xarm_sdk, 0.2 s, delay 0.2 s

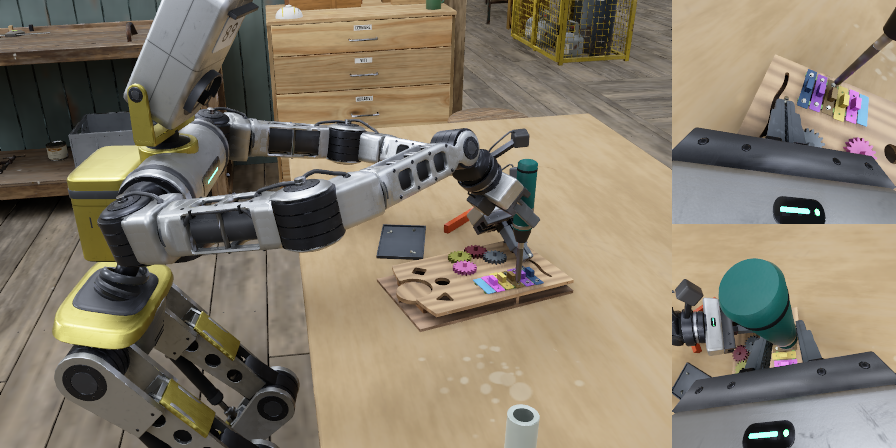R 658 -32 171, 61 36 -71, 50 -86 0, 33. L 682 61 43, 45 -63 -63, -82 -58 -1, 2. Base. Camera 447 -1137 691, -9 90 -43, 100 8 -4
right.set_servo_cartesian([657.6, -31.9, 171.3, -180.0, -45.1, 30.2])
right.set_gripper_position(255)
left.set_servo_cartesian([682.4, 61.2, 43.3, -179.5, -50.8, -55.3])
left.set_gripper_position(13)
base.move(0.0, 0.0, 0.0)

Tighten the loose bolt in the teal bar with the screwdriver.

right.set_servo_cartesian([657.5, -32.0, 172.1, -180.0, -45.2, 30.2])
right.set_gripper_position(11)
left.set_servo_cartesian([681.8, 61.7, 40.4, -179.6, -50.4, -55.2])
left.set_gripper_position(0)
